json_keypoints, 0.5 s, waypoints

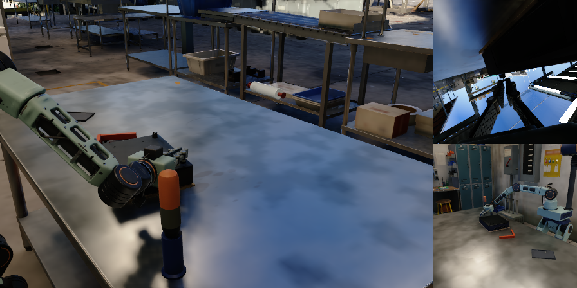R 590 -403 96, 83 54 -15, -54 84 4, 6. Base. Camera 83 -1257 532, 55 74 -38, 80 -59 -1
{"arm": {"points": [490.7, -467.3, 114.1, 597.4, -414.0, 95.2, 583.5, -392.1, 96.3]}, "base": [0.0, 0.0, 0.000]}

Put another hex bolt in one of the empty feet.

{"arm": {"points": [490.9, -467.3, 111.8, 596.1, -411.7, 93.0, 585.1, -394.4, 93.9]}}
